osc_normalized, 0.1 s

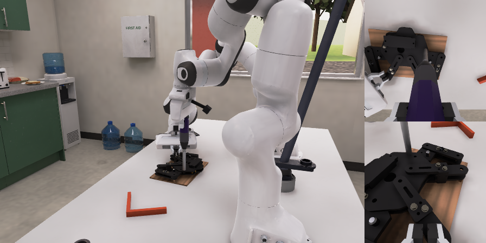R 475 -92 49, -31 84 -45, 94 34 0, 5. L 384 50 237, 2 0 -100, 0 100 0, 34. Camera 18 1080 545, 33 -91 -26, -94 -34 -1

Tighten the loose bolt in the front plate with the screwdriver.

[0.000, 0.000, 0.000, 0.000, 0.000, 0.000, 0.82, -0.001, 0.000, 0.027, 0.000, 0.000, 0.000, 0.40]
